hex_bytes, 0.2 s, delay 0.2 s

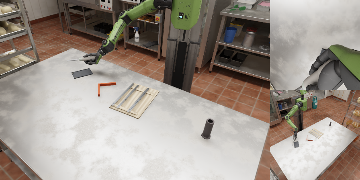R -390 747 1425, -98 3 -17, 2 99 10, 21, tips 16 22 124, 24 57 125, 6 59 125, -11 44 56. Base. Camera 845, 0 59 81, 100 0 0

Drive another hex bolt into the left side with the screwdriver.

7FE82C7C67D66996E6EF9800800800800800800800800800800800800800800800
